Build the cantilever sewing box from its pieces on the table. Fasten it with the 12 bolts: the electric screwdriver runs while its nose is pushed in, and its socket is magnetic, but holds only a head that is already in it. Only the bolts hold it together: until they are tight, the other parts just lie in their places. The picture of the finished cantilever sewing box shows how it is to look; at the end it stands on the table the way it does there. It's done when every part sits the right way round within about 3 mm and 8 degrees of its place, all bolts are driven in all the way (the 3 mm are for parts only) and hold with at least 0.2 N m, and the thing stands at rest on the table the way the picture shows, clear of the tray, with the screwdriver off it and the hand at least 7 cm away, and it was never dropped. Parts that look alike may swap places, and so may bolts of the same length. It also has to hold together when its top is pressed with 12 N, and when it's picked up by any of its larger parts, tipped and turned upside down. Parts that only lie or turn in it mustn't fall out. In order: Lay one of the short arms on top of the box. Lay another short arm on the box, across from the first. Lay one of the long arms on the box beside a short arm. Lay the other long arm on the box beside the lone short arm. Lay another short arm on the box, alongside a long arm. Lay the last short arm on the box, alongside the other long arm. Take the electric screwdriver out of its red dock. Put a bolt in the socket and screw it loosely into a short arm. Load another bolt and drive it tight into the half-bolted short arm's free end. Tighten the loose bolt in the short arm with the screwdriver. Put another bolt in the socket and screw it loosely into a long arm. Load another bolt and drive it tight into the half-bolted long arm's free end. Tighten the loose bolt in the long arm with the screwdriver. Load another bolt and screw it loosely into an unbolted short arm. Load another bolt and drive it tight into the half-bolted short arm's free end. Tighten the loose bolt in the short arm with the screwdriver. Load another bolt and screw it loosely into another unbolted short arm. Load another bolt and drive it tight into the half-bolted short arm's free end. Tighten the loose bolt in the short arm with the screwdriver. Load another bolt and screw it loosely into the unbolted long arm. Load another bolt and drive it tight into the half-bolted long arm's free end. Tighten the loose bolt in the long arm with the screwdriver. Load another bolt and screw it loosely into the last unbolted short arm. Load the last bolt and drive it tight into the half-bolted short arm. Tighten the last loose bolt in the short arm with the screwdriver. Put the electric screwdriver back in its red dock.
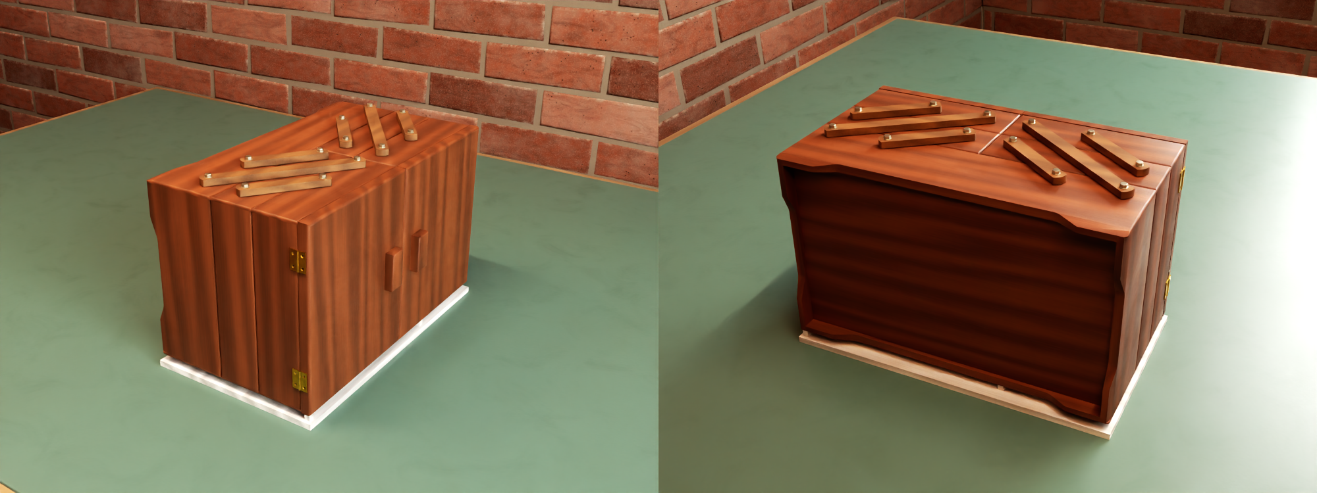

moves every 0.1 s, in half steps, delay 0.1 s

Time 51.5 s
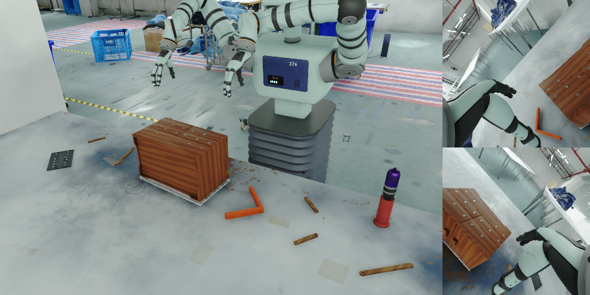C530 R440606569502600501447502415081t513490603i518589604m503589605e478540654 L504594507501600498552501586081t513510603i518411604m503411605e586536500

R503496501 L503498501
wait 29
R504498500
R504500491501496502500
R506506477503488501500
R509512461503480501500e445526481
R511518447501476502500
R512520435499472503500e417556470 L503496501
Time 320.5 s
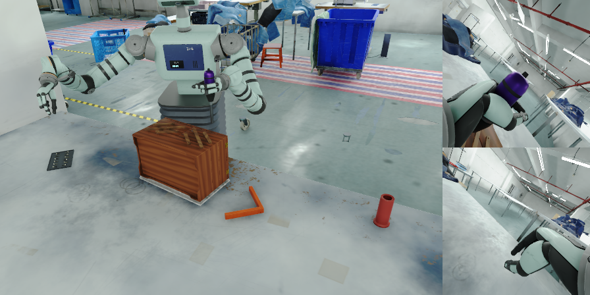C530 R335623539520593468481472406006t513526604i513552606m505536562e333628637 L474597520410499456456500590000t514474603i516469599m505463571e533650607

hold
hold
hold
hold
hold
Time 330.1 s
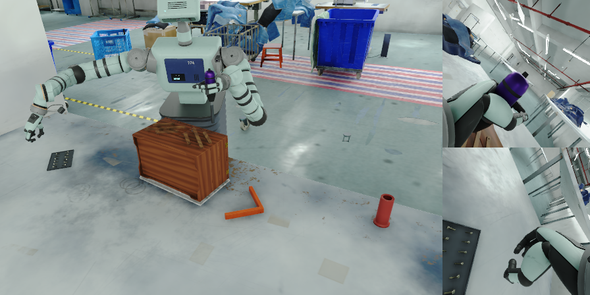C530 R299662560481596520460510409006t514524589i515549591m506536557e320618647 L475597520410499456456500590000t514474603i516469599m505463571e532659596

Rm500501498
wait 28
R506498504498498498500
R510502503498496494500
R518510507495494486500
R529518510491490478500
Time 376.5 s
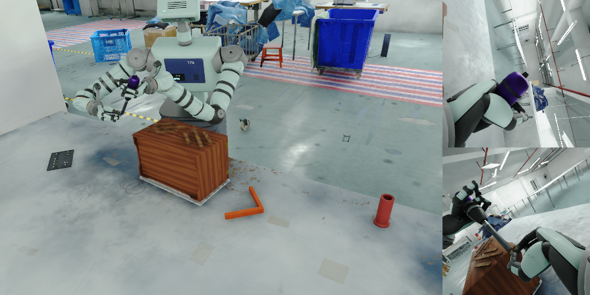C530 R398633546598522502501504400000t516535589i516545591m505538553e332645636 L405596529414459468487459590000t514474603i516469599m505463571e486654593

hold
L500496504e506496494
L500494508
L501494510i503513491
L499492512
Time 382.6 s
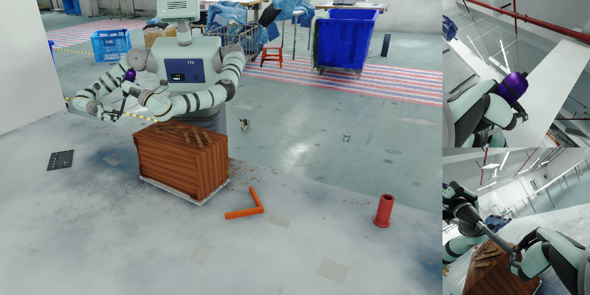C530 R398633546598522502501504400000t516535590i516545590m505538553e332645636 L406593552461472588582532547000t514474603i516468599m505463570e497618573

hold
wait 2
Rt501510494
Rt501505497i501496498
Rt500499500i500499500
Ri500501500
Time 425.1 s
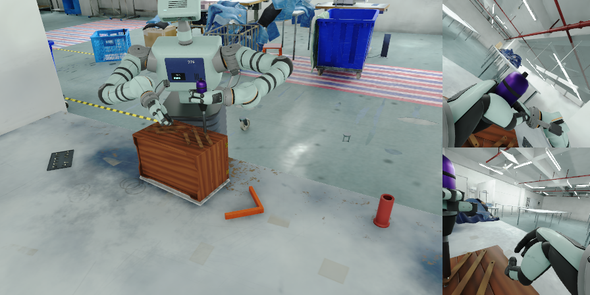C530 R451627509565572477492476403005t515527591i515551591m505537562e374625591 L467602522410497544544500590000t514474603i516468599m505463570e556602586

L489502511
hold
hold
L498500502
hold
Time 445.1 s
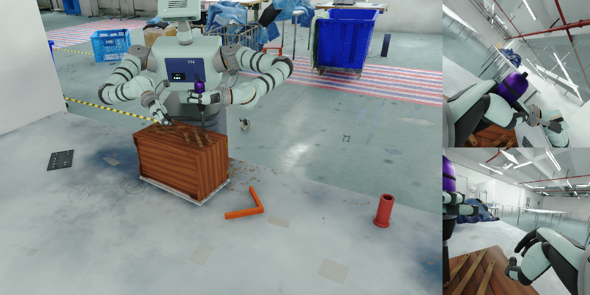C530 R451627509565572477492476403005t515527591i515551591m505537562e374625591 L465603523410498544544500590000t514474604i516468599m505463570e556602586

R484470509500502504500 L500492502
R463460516502504506500 L498486502
R439458523504504508500 L498480504
R420468530505504510500 L498476506
R406484537503504510500 L498480506
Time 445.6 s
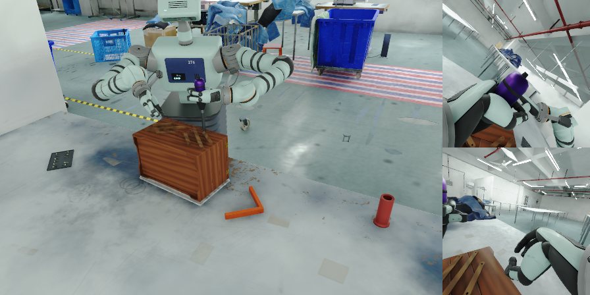C530 R439618513559577476490478403005t515527591i515551591m505537562e364619593 L465600523410497544544500590000t513474604i516468599m505463570e556600586

R402502537505504510500
R402512533505504510500
R404520533505504510500
R404524535507504512500
R404528535507504512500
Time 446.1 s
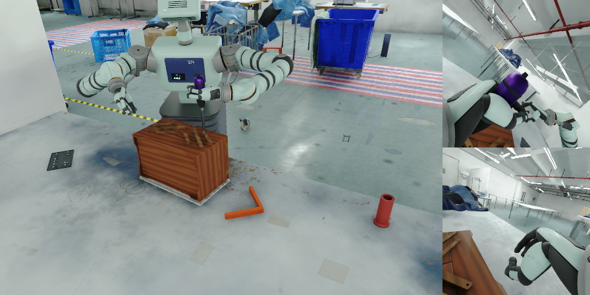C530 R412622522551583476488480403005t515527591i515551591m505537562e345620605 L465599523410497543544500590000t513474604i516468599m505463570e556600586

R406536535505506510500
R406538535505506510500
R406540533507504512500
R408540531507504512500
R411542529505506510500
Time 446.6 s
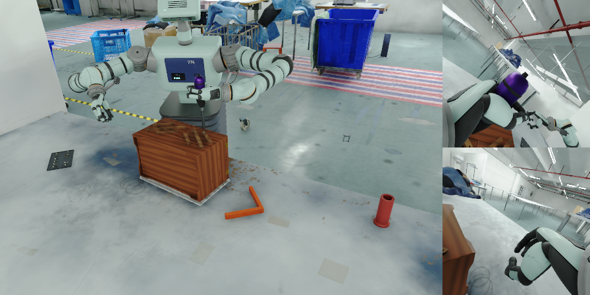C530 R386634531541589478485483403005t515527591i515551591m505537562e330620622 L465599523410497543544500590000t513474604i516468599m505463570e556600586

R412544531505506510500
R410546533505504512500
R412548531505504512500
R415548529505506510500
R418548531505506510500
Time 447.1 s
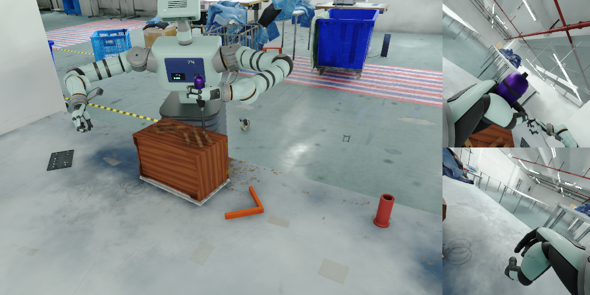C530 R361647539531593480482485403005t515527591i515551591m505537562e322619639 L465599523410497543544500590000t513474604i516468599m505463570e556600586

R418550531505504512500
R422556530505504512500
R424560530505506510500
R425562528505506510500
R425566528505506512500
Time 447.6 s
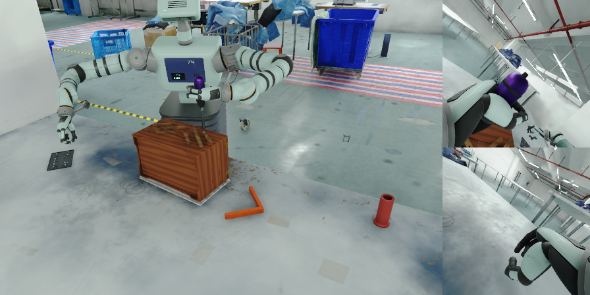C530 R338664546521596482479487403005t515527591i515551591m505537562e319618650 L465599523410497543544500590000t513474604i516468599m505463570e556600586

R429568528505506512500
R437568525503506510500
R453566519502504508500
R471558514502502508500
R486540509502502506500
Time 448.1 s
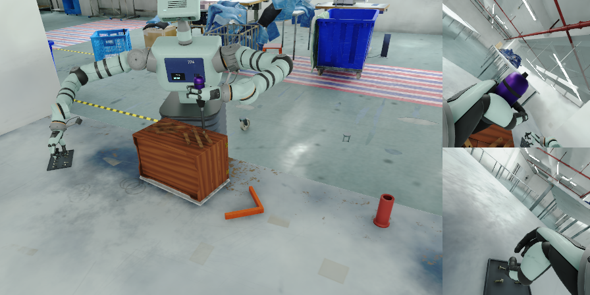C530 R322683552513598485476488404005t515527591i515551591m505537562e320625653 L465599523410497543543500590000t513474604i516468599m505463570e556600586

R496522506
hold
R502498502
hold
hold
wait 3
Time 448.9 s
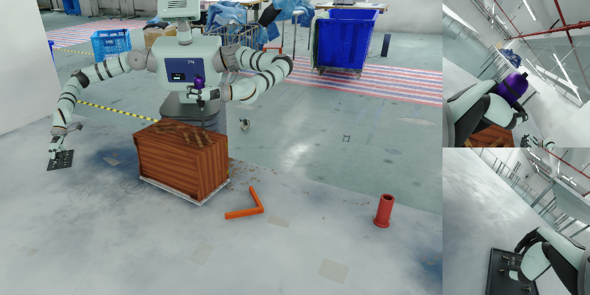C530 R322687552511598485475488404005t515527591i515551591m505537562e320626653 L465599523410497544544500590000t513474604i516468599m505463570e556600586

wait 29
R504498502
R510500499500496500500
R514504499498494500500
R512508499498496500500
R510510501500496500500
R506510502
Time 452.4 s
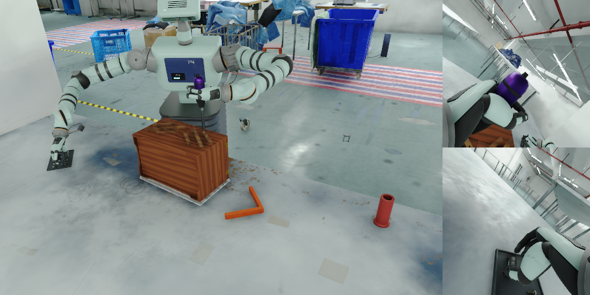C530 R324689552512598485479488403005t515527591i515551591m505537562e321628652 L465599523410497543544500590000t513474604i516468599m505463570e556600586

R502508502
R500506502
R500504502
hold
hold
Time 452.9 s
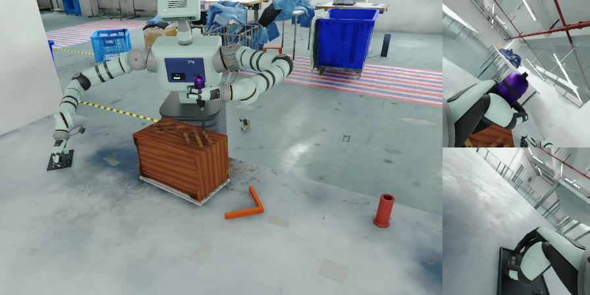C530 R325691551512598485480488403004t515528590i515551591m505537562e321630652 L465599523410497543544500590000t513474604i516468599m505463570e556600586

Rt499500500
Rt500501500i500499500
Rt499503499i500497499m500500498
Rt500505498i501495498m500500497
R500502504
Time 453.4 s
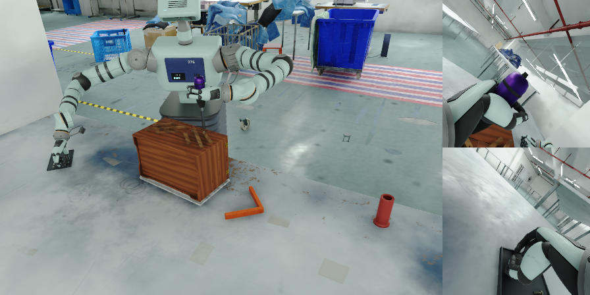C530 R324691551512598486479488403001t515530590i515550591m505537561e321630652 L465599523410497544544500590000t513474604i516468599m505463570e556600586

Rt500504499m500500497
Rt499497502i499502502m500499500
Rt499498502i499501502m500500503
Rt499501500i500498500m500500502
Rt500503499i501497499m500501499
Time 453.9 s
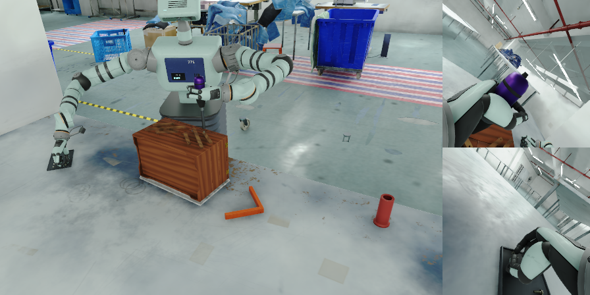C530 R325691552512598486479488403000t515531590i516548591m505536560e321630652 L465599523410497544544500590000t513474604i516468599m505463570e556600586

Rt500504499i501496499m500500497
hold
Rt500503499i500497499m500500497
hold
Rm500500497
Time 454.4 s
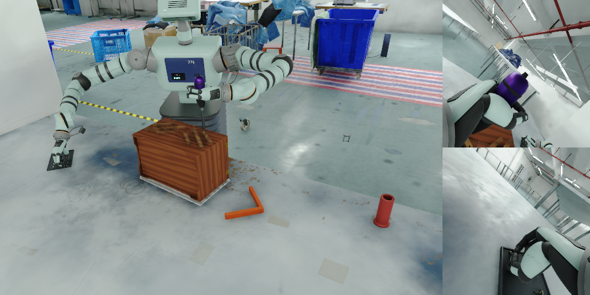C530 R325691551512598486479488403000t516535589i516544590m505537557e321630652 L465599523410497544544500590000t513474604i516468599m505463570e556600586

hold
Rt499502500m500500498
Rm500500498
Rm500501498
Ri500497500
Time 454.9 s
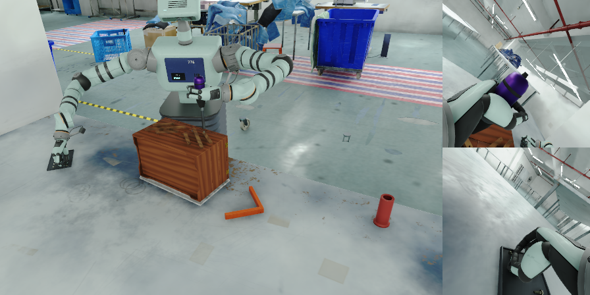C530 R324691552512598485480488403000t515535589i516544589m506537554e321630652 L465599523410497544544500590000t513474604i516468599m505463570e556600586

Rt500502499
R500498502 Lt504479492
Rt500503499
R496496506502500500500
R493494510506500500500
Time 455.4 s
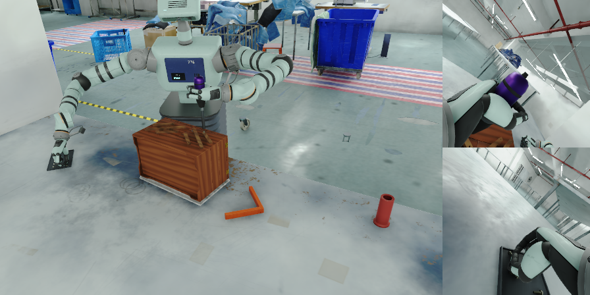C530 R324691552512598486480488403000t515535589i516544590m505538553e321629652 L465599523410497544544500590000t514474604i516468599m505463570e556600586

R491494513508498500500i500497499
R489496515510498499500t501504498
R504496500498500500500
hold
hold
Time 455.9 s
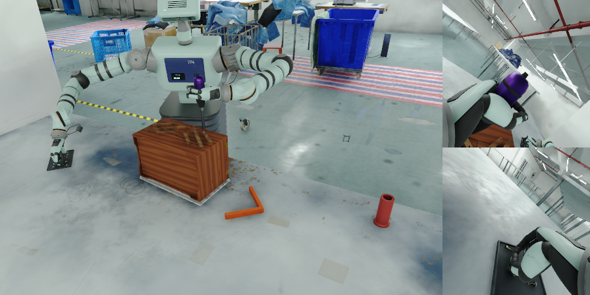C530 R323691553512599489480491402000t515535589i516544590m505538553e321628652 L465599523410497544544500590000t514474604i516468599m505463570e556600586

Rt500504498
hold
hold
Rt500502499i500498499m500500501
Rt500497500i500503500m500500503
Rt500494501i499507501m500500506
Rt500493501i499507501m500499508
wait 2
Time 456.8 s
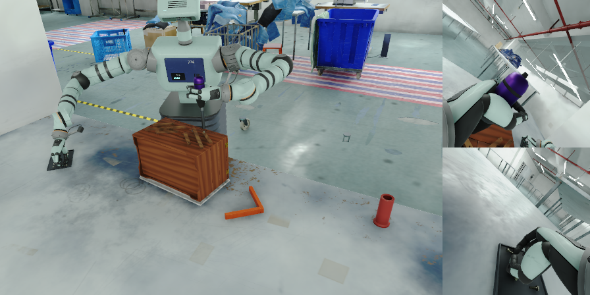C530 R323691553512599488480491402002t515529590i515550591m506537560e321628652 L465599523410497544544500590000t514474604i516468599m505463570e556600586

Rm500500502
hold
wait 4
R500490504
R498484502
R492480502
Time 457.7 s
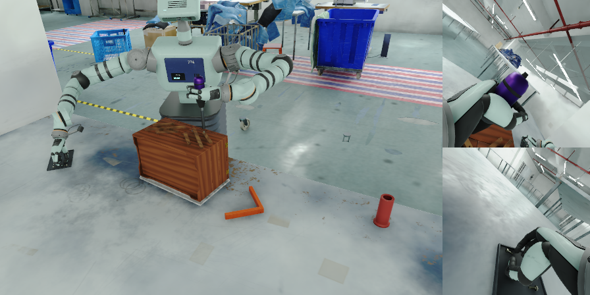C530 R323689553512599488480491402004t515527591i515551592m506536562e320627652 L465599523410497544544500590000t514474604i516468599m505463570e556600586

R484480505
R484482505
R488486505
hold
hold
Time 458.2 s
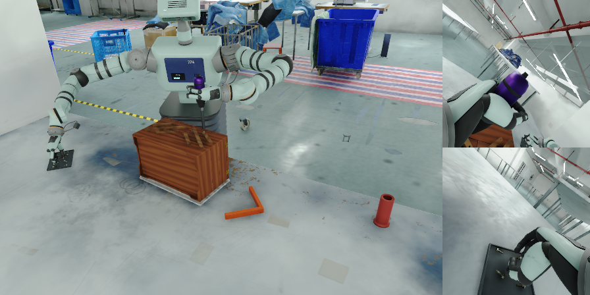C530 R319686553512599488480491402004t515527591i515551592m506536562e320624653 L465599523410497543544500590000t514474604i516468599m505463570e556600586

R500496502
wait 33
R500496506
R499492516502498500500
R494486530506494500500
R489480553510490499500
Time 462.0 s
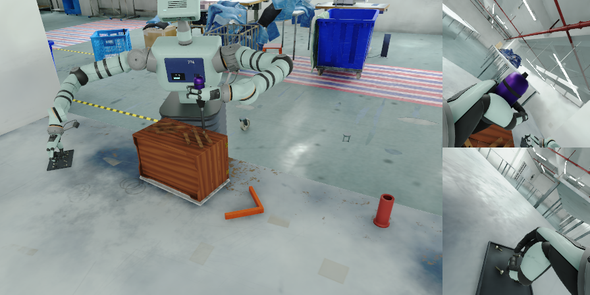C530 R318685557513599491482493402004t515527591i515551592m506536562e319622655 L465599523410497544544500590000t514474604i516468599m505463570e556600586

R484476571514486499500
R484482581516484497500
R484490581516482497500
R486504567514484497500
R491514551510490497500
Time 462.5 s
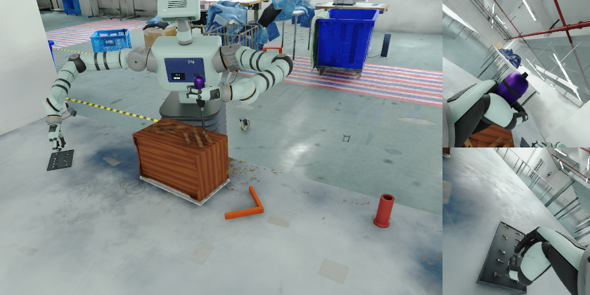C530 R314683576514599505496506400004t515527591i515551592m506536562e317609665 L465599523410497544544500590000t514474604i516468599m505463570e556600586

R496516530506494500500
R499512514
R500506504
hold
hold
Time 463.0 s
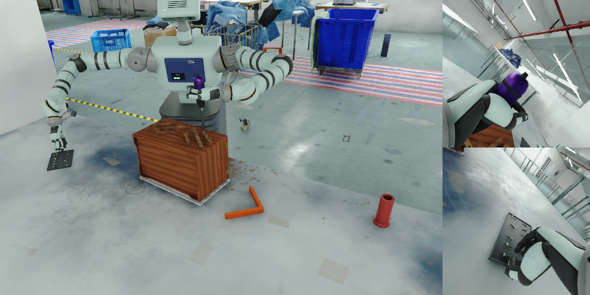C530 R313686580514599508499509400004t515527591i515551592m506536562e317610666 L465599523410497544544500590000t514474604i516468599m505463570e556600586

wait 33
R504496504500498500500
R510502505500496500500
R516506505500496498500
R514510503500496498500
R510512503500496500500
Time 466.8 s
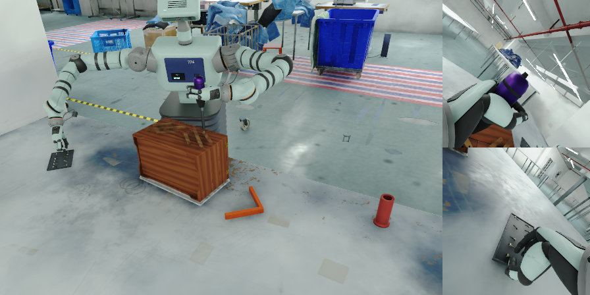C530 R315688581515599509502509400004t515527591i515551592m506536562e317612666 L465599523410497544544500590000t514474604i516468599m505463570e556600586

R506510504
R502506502
R500504502
R502504502
R502504502
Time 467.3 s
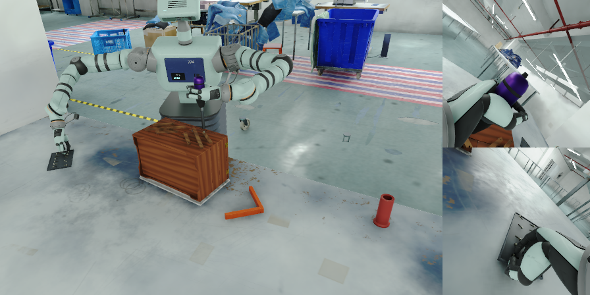C530 R316690581514599509503509400004t515528590i515551592m506536562e317614666 L465599523410497544544500590000t514474604i516468599m505463570e556600586

hold
hold
hold
Rt500502500i500498499m500500499
Rt501505499i501495498m500500497
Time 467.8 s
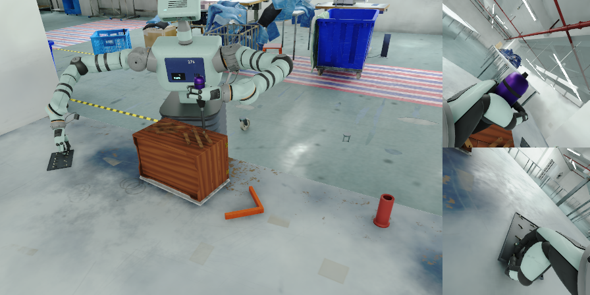C530 R316691580514599509503509400004t515527590i515551591m506536562e317614666 L465599523410497544544500590000t514474604i516468599m505463570e556600586

hold
Rm500500497
Rt500503499i500498500m500500497
Rt500503499i500498500
Rm500500497
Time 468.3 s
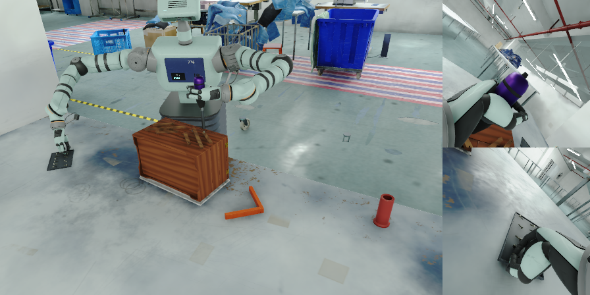C530 R316691580514599509503509400000t515531589i516547590m506537558e317614666 L465599523410497544544500590000t514474604i516468599m505463570e556600586

Rt500503499i501497499
Rt500504499m500500497
hold
Ri500496499m500500498
Rm500501498
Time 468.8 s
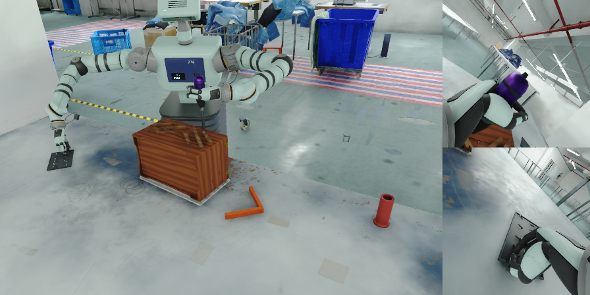C530 R316691580514599509503508400000t515532590i516547590m506537554e317614666 L465599523410497543544500590000t514474604i516468599m505463570e556600586

hold
hold
hold
hold
hold
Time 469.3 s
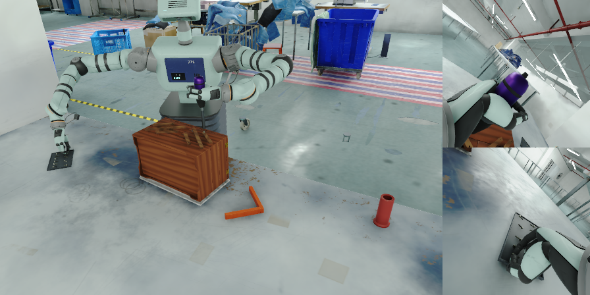C530 R316691580514599509503508400000t515532590i516547591m506538553e317614666 L465599523410497544544500590000t514474604i516468599m505463570e556600586

R500500504
R500498504
R500496500500496500500t501505498
R498494494498492500500i501496498
R493494488496490500500i501495498
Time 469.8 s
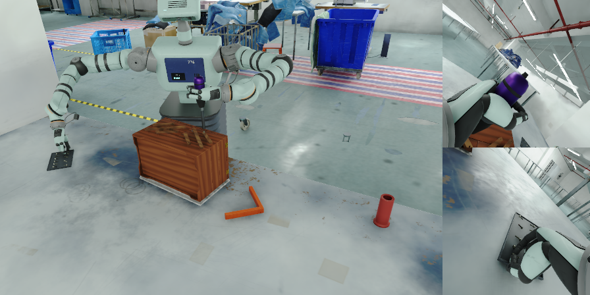C530 R316691580514599509505508400000t515532590i516547591m506538553e317616665 L465599523410497544544500590000t514474604i516468599m505463570e556600586

R491496486494488500500
R491498484494486498500
R493498484494486498500t500504498i500496498
R495498490494490500500t500501499i500499499
R498496494496494500500t500498500i500503500m500500501
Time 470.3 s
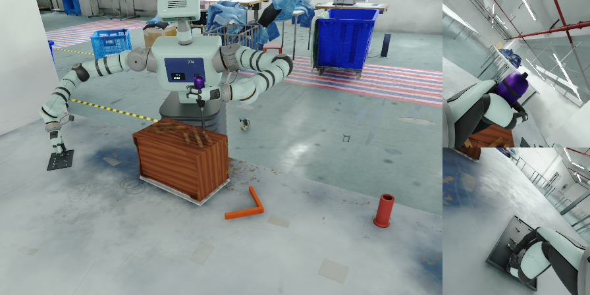C530 R314691575514599506517503402000t515533590i516545591m506538553e319623663 L465599523410497543544500590000t514474604i516468599m505463570e556600586

R500496498498496500500t500496501i500505501
R500496502t500495501i500505501m500499503
R500494504i499504501m500500505
R500490502m500499506
R498484500502496496500m500500505
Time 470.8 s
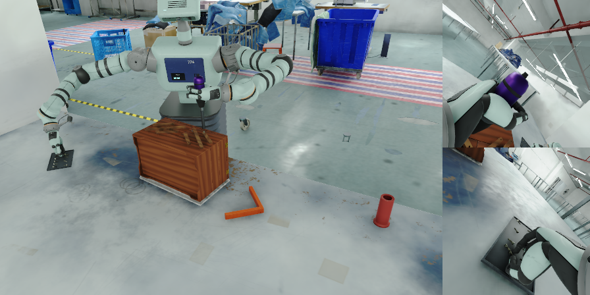C530 R313690574514599505520502402003t515529590i515551592m506537557e319624662 L465599523410497544544500590000t514474604i516468599m505463570e556600586

R494480498503492490500m500500504
R488482497505486482500
R484486495507480478500
R486488495505482480500m500500501
R490490497503486486500
